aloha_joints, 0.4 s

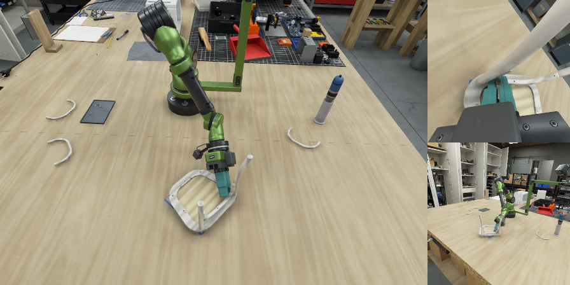R joints 12 43 38 128 39 -54 -75, 473 159 45, 81 19 -56, 57 -49 66, 8. Camera 835 110 656, -68 1 -73, -2 100 3
[0.215, 0.742, 0.662, 2.229, 0.672, -0.941, -1.301, 0.09]

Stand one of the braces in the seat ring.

[0.268, 0.741, 0.691, 2.233, 0.603, -0.890, -1.315, 0.00]
